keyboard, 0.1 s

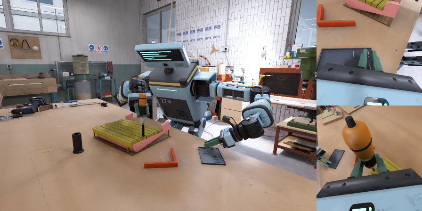R -71 219 802, 22 55 -80, -96 -1 -27, 35. L 229 362 784, -80 51 32, 38 0 93, 13. Base. Camera 1153, 0 22 98, 100 0 0

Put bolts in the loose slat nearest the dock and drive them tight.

R> d1 r7 w1 x35
